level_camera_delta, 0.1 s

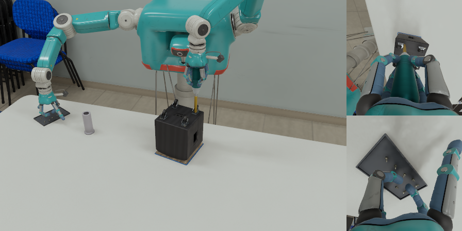R -608 906 1406, 0 100 0, -59 0 -81, 11, tips 0 -12 111, 95 0 110, 0 12 111, -92 0 112. L 83 608 1165, 0 100 0, 44 0 -90, 26, tips 0 20 122, 20 0 122, 0 -20 122, -21 0 122. Base. Camera 1693, -1 55 84, 100 1 0

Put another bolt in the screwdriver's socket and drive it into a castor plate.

R500500500500500500501t500500500i502500498m500500500r496500496 L500499501500500500485t500470479i458505462m501538469r541505465 B500500500
